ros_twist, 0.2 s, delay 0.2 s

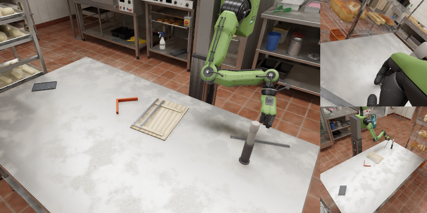R 419 -431 114, 1 -5 -100, 37 -93 5, 12, tips 17 28 107, 17 66 108, 6 44 74, -10 40 66. Base. Camera 535 -1409 845, -48 64 -59, 80 60 0

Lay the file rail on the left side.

twist: {linear: {x: 0.001, y: -0.001, z: -0.085}, angular: {x: 0.00, y: 0.00, z: 0.00}}
gripper: {position: 0.013}
thumb: {thumb_x: 0.000, thumb_y: 0.000, thumb_z: 0.000}
index: {index_x: 0.000, index_y: 0.000, index_z: 0.000}
middle: {middle_x: 0.000, middle_y: 0.000, middle_z: 0.000}
ring: {ring_x: 0.000, ring_y: 0.000, ring_z: 0.000}
cmd_vel: {linear: {x: 0.000, y: 0.000}, angular: {z: 0.00}}
